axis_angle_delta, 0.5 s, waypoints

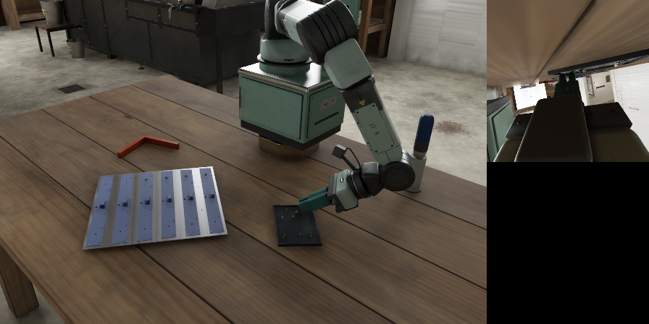R 264 265 25, 43 -72 -55, 86 51 0, 6. Camera 975 748 609, -63 -61 -48, -70 72 0

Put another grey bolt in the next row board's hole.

position: 2.9 -5.3 4.0; rotation: 0.85 0.52 -0.03 7.2; gripper: 0.0
